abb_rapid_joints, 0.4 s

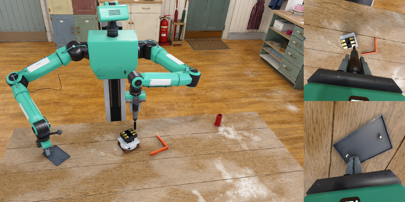R joints 51 63 -74 94 -110 72 -82, 537 -430 15, 0 -1 -100, 91 41 0, 3. L joints 84 33 -77 109 -91 101 -104, 526 100 296, -1 0 -100, 0 100 0, 34. Torso joints 668. Base. Camera 1636 -33 1166, -80 16 -58, 16 99 5
T_ROB_R: MoveAbsJ [50.8,63.0,-74.3,94.4,-109.7,72.0,-81.9], vmax, fine, tool0;
T_ROB_R: g_MoveTo 2.9;
T_ROB_L: MoveAbsJ [84.3,32.5,-77.2,109.3,-91.0,100.7,-103.7], vmax, fine, tool0;
T_ROB_L: g_MoveTo 34.2;
Set_torso [667.8];
Set_base [0.0,0.0,0.0];

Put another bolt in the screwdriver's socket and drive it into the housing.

T_ROB_R: MoveAbsJ [52.5,62.6,-72.4,95.5,-103.3,74.9,-82.9], vmax, fine, tool0;
T_ROB_R: g_MoveTo 0.4;
T_ROB_L: MoveAbsJ [86.3,25.5,-78.6,103.2,-90.7,100.2,-102.6], vmax, fine, tool0;
T_ROB_L: g_MoveTo 24.8;
Set_torso [673.0];
